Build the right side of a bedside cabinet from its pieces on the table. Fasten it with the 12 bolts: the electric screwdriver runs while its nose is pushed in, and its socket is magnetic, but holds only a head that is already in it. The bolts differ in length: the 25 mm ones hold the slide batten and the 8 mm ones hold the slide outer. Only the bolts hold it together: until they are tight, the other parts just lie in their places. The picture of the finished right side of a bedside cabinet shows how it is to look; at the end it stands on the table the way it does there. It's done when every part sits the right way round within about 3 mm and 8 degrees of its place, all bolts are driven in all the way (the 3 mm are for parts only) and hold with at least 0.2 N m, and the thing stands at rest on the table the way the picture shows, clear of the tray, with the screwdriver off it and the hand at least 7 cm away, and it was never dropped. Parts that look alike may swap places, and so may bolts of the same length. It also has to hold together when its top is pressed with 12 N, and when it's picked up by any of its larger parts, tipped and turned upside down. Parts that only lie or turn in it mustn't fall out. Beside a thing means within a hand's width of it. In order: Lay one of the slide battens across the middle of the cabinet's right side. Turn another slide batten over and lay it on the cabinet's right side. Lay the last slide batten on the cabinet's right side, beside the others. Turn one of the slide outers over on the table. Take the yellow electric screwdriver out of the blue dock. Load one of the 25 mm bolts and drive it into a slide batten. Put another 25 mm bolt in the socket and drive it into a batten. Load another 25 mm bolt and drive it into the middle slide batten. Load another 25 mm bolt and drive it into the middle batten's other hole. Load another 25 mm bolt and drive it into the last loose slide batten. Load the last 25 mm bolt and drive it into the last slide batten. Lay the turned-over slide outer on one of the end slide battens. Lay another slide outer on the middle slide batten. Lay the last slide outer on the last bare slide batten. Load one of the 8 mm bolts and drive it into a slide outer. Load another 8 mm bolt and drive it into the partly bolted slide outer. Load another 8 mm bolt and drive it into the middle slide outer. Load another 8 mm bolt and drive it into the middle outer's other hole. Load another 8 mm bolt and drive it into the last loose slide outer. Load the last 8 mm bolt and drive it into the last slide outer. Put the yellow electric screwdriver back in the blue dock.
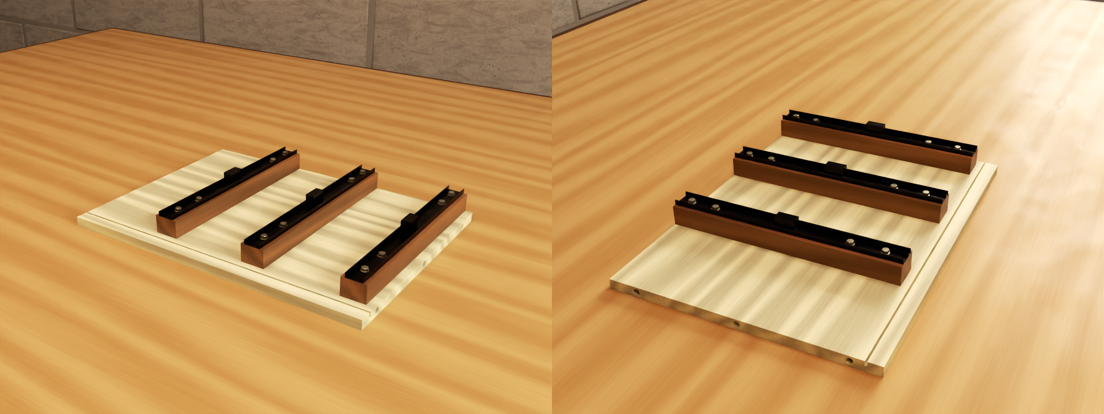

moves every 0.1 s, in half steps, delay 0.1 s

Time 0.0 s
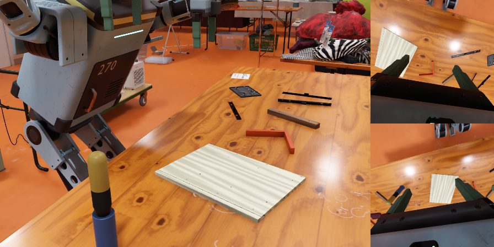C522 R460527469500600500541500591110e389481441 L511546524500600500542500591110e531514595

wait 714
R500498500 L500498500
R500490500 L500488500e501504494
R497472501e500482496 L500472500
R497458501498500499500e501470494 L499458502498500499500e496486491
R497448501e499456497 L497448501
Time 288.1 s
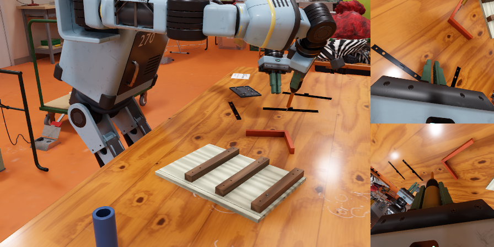C522 R575570499503583556445548431032e498521463 L578599567499585448406481472007e554543667

R475492398468476490500 L483514595524450526500
R475494398468476490500 L485514580520456521500
R475492398470476491500 L488510565516464517500
R475492398469476493500 L491506550513472510500
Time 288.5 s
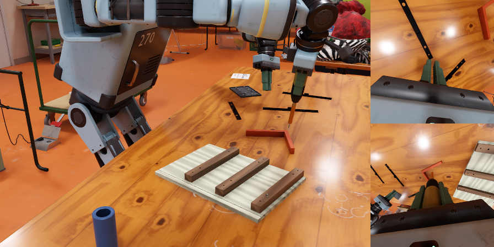C522 R570569476501594535463533413032e493515457 L574602586499592461426473438007e548538678

R477492399470474496500 L492504540509478508500
R477488402470474496500 L491506541509478508500
R476488401469476497500 L490508552514472508500
R479496415473478498500 L485508571517462510500
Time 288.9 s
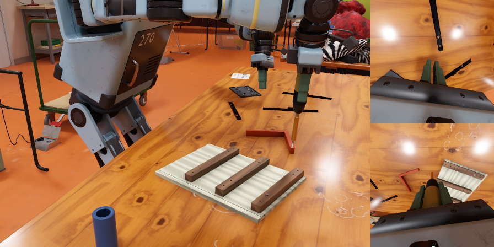C522 R565568454500599512482512402032e488511453 L573603596499595469441474423007e545536683

R483512436480484498500 L483510586519452511500
R491520462489490498500 L482512596522444511500
R495522485496496500500 L479512600523442509500
R499516497 L479512600523442509500
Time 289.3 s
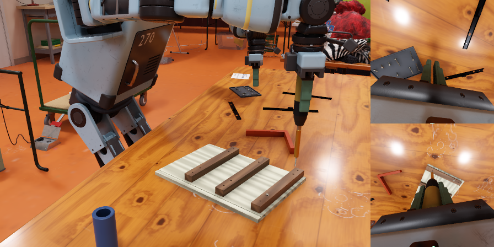C522 R561571442501600500493500400032e484511450 L568606618501599485481486403007e535530693

R499506502 L480514598522444506500
L483524578519456504500
L489536554512470503500
L494538529506484501500
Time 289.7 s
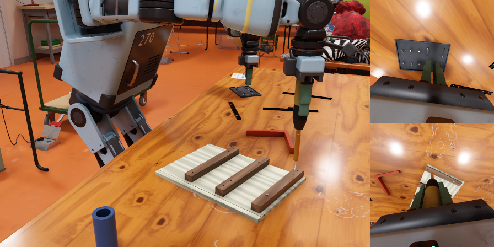C522 R561572442501600500493500400032e484511450 L565610634500600498513498401007e530526698

L498530511
L500518500
hold
L500500500
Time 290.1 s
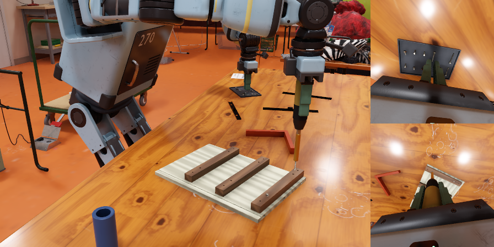C522 R561572442501600500493500400032e484511450 L565615636500600499517499401007e530527698

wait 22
L502500501
L506502501
L509502501
L511504502500502500500
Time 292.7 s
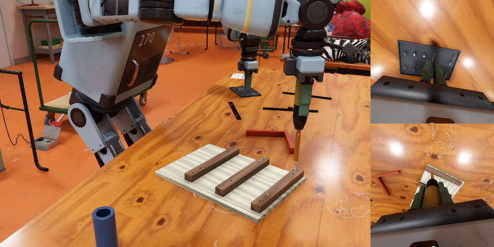C522 R561572442501600500493500400032e484511450 L565615636500600500517500401007e530528697

L510504503
L508504502
L506506501
L502508501
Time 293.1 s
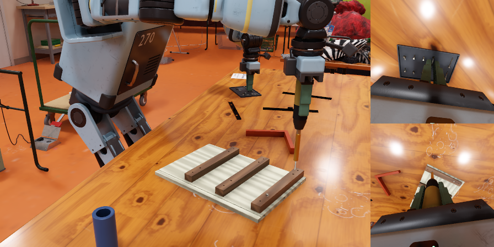C522 R561572442501600500493500400032e484511450 L567616637500600500516500401007e531528697

L500508500
L500508500
L500506500
L500504500
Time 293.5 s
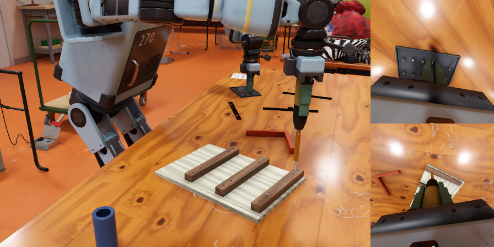C522 R561572442501600500493500400032e484511450 L568618637500600500516500401007e531529696

L500504500
L499504502
L500500500
hold
L500500500
hold
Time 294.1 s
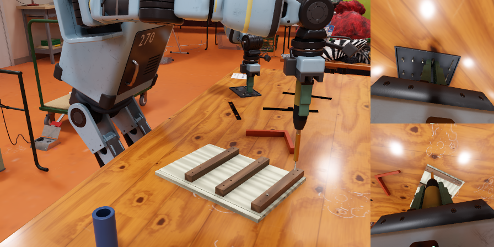C522 R561572442501600500493500400032e484511450 L568618637500600500516500401007e531529696

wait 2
L499500502500500500493
hold
L500500500
hold
